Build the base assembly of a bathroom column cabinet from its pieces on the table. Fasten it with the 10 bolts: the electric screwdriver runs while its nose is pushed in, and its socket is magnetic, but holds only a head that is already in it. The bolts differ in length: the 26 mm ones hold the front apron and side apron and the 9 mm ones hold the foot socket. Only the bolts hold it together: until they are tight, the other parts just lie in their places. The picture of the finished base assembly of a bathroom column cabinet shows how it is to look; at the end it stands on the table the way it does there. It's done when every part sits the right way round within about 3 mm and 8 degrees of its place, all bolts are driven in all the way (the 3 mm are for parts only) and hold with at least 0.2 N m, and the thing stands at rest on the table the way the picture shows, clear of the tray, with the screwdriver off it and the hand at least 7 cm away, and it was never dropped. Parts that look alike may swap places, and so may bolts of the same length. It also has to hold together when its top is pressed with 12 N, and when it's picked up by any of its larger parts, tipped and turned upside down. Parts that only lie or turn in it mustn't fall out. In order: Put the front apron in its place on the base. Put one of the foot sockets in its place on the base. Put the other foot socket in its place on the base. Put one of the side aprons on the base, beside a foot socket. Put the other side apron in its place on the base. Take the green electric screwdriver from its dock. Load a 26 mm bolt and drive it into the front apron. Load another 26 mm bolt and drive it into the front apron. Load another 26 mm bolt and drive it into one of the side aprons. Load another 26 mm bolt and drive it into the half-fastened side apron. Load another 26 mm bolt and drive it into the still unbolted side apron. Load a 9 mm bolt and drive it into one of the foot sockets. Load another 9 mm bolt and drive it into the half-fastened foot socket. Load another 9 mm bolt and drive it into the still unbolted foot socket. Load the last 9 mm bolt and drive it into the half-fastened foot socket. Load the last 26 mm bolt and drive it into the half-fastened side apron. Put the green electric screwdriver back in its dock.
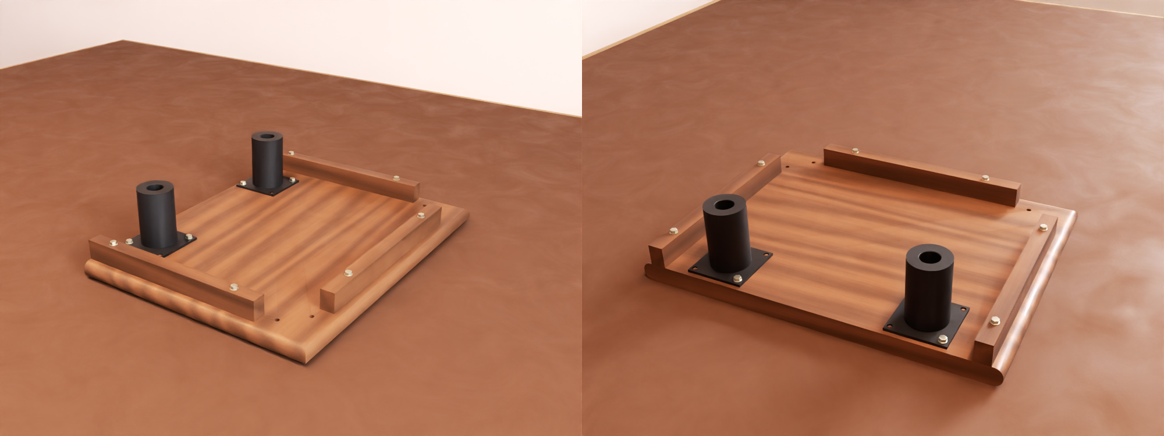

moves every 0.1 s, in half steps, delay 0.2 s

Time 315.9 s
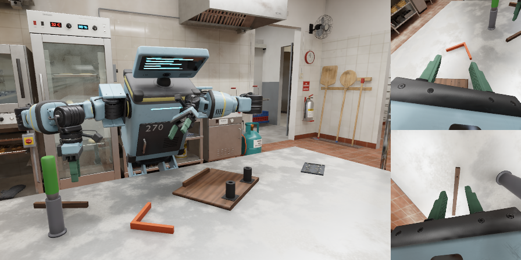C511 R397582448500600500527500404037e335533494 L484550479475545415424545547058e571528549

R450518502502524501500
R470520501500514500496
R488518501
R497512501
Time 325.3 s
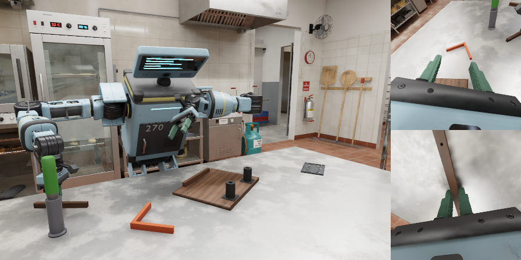C511 R380606447500600500500500400013e329531502 L484550478475545415424545547058e571528549

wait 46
R500496500 L505500503504498500500
R500490500 L513502509509494500500
R500476500 L528502516516490499500
R503460499 L540504522524486496500
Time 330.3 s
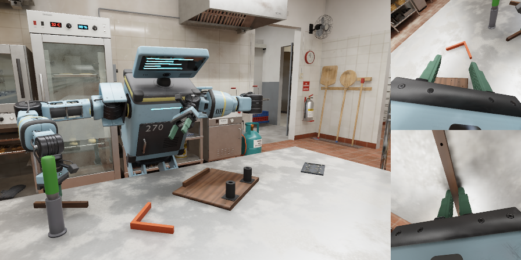C511 R380606447500600500500500400012e329531502 L484550479476547415423544547058e571528550

R512452499500494500500 L554504531531480495500
R524450501502488501500 L562506537538476494500
R543456503502478501500 L566506539542474496500
R562466506500468500500 L566506539542474496500
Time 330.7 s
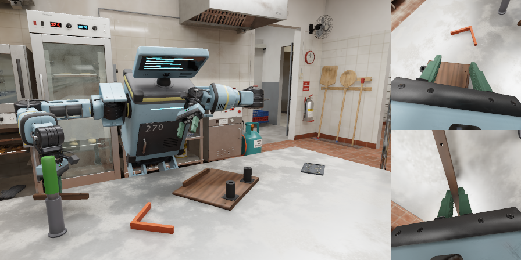C511 R382597447500600500504500400012e329530502 L494551485487564424418537545058e573522553

R579478507500458500500 L566504539543474499500
R591488509501452498500e542528450 L566502539542474501500
R596492509501450498500 L563502540543476503500
R594492508500448500500 L561500543542476505500
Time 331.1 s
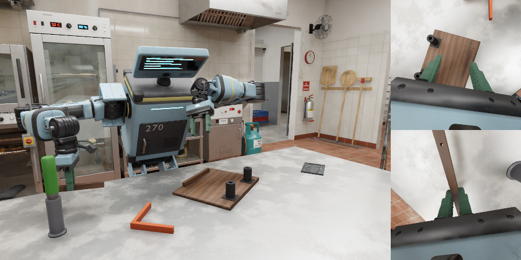C511 R396591449500600501530501405012e334534496 L508552493501584446411525538058e576515557

R596494509500448500500 L561500543540474509500
R598494508500448500500e569522445 L564500542540474509500
R601496507500448500500 L559500540539476508500
R602494505498450499500 L548500534532480507500
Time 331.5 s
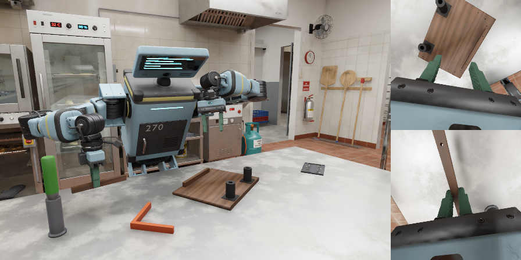C511 R417589451500600501564501423012e346540484 L522552503503597475404510526058e579513562

R598494505499450497500 L536500527524484505500
R596494504500448500500 L524500519516490503500e505496509
R595492506500448500500 L513500511510494503500
R598492510500448500500
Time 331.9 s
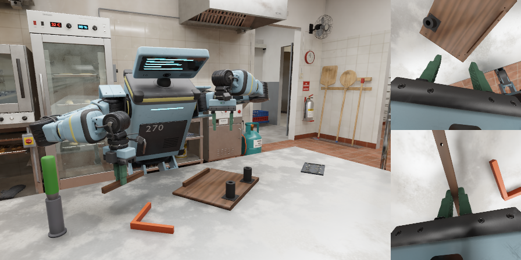C511 R439588452500600500589500454012e363544474 L532552509500600497401501513058e582514566

R597494512500448500500 L500504500501500498500
R596488509499448497500
R593490510499450497500
R595492511500450500500
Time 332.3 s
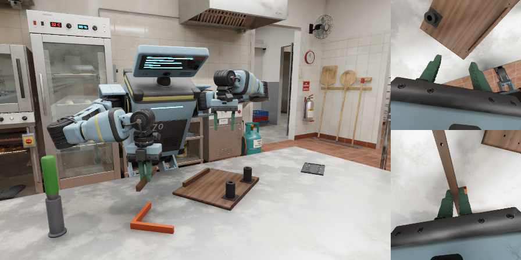C511 R460586454499600501600501492012e384545467 L533552510500600500401500512058e582513567

R594492508500448500500
R593490505498448499500
R595492506498450499500
R596494509498448499500
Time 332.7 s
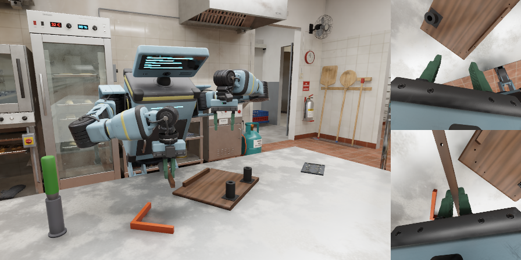C511 R481584456499600501595501531012e404544466 L533552510500600500401500512058e582513567

R598494510501448498500
R599492511501448498500
R589492510498454499500
R574494507498460499500
